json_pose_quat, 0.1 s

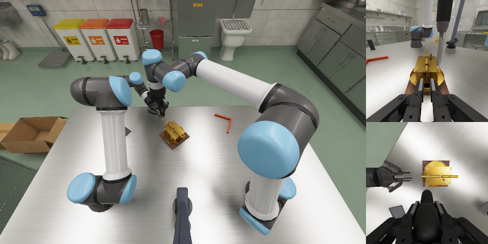R 447 110 283, 1 0 -100, -78 -63 -1, 35. L 540 139 109, -76 -61 -22, -63 78 0, 12. Camera -86 -1 856, 60 -1 -80, -2 -100 0
{"right": {"position": [0.447, 0.110, 0.283], "rotation": [0.001, -0.902, 0.431, -0.005], "gripper": 0.035}, "left": {"position": [0.540, 0.139, 0.109], "rotation": [0.589, 0.260, -0.737, 0.206], "gripper": 0.012}}

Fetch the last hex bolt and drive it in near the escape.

{"right": {"position": [0.446, 0.111, 0.279], "rotation": [0.000, -0.902, 0.431, -0.008], "gripper": 0.025}}
